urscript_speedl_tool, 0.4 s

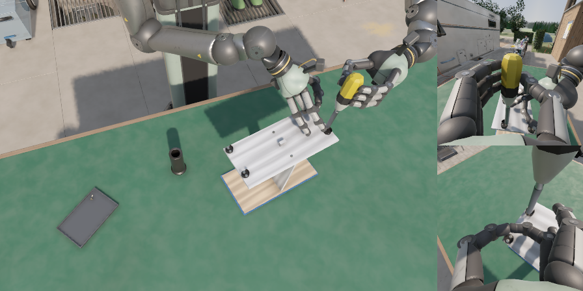R 274 639 481, 74 61 -27, -35 0 -94, 0, tips 0 -8 128, 23 77 145, 0 5 130, -23 78 145. L 300 514 434, -82 -1 -57, -57 1 82, 27, tips 0 24 145, 23 -20 146, 0 -20 147, -23 -20 147. Base. Camera 1634, 2 87 49, 100 -2 0

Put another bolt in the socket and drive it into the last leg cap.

speedl(in_tool([0.000, 0.000, 0.000, 0.00, 0.00, 0.00]), a=5) # right
rq_move(255) # right
set_thumb([0.000, 0.000, 0.000]) # right
set_index([0.000, 0.000, 0.000]) # right
set_middle([0.000, 0.000, 0.000]) # right
set_ring([0.000, 0.000, 0.000]) # right
speedl(in_tool([0.009, -0.003, 0.000, 0.00, 0.00, 0.00]), a=5) # left
rq_move(232) # left
set_thumb([0.000, 0.000, 0.000]) # left
set_index([0.000, 0.000, 0.000]) # left
set_middle([0.000, 0.000, 0.000]) # left
set_ring([0.000, 0.000, 0.000]) # left
set_base([0.000, 0.000, 0.000])
